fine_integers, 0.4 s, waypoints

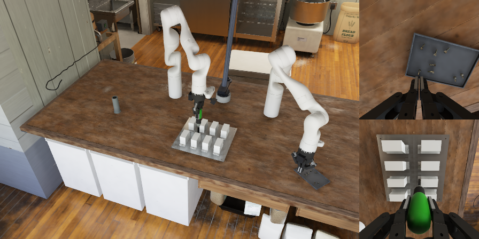R 456 -28 201, -1 0 -100, 100 -2 -1, 34. L 528 535 45, 0 0 -100, 44 90 0, 2. Camera 1689 368 1190, -72 -30 -62, -36 93 -3
45609,-2843,20109,-22455,-21934,91,3430,52765,53523,4501,7040,30613,12,202

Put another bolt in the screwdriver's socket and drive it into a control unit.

45589,-2865,19536,-22475,-21949,94,2451,52762,53530,4501,7039,30614,13,601
